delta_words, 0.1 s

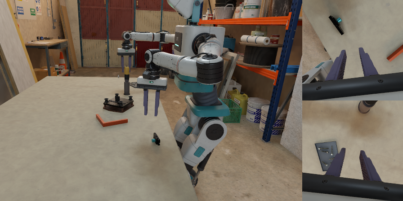R -180 345 1707, 0 100 0, -95 0 -30, 40. L 14 388 964, 0 100 0, -98 0 18, 36. Base. Camera 491, 1 32 95, 100 -4 0

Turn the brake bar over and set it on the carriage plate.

R right 0 L right 10 down 3 near 25 ccw 15 B500500500
